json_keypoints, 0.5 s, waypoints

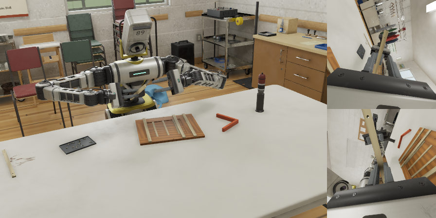R 376 -112 215, -1 100 -7, 52 -5 -85, 13. L 432 -26 251, 0 -100 -3, -50 -2 87, 32. Base. Camera 1744 -518 734, -85 34 -39, 39 92 -5
{"right": {"points": [376.7, -231.4, 223.1, 367.4, -110.7, 229.4, 384.8, -112.5, 200.8]}, "left": {"points": [432.4, 93.5, 254.0, 419.1, -27.1, 273.4, 445.3, -25.9, 227.9]}, "base": [0.0, 0.0, 0.000]}

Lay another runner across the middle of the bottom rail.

{"right": {"points": [370.2, -220.4, 216.9, 365.0, -100.4, 225.8, 375.0, -100.3, 208.4]}, "left": {"points": [431.0, 59.3, 254.8, 417.7, -61.0, 275.4, 443.9, -60.3, 229.9]}, "base": [-0.1, 0.0, 0.000]}
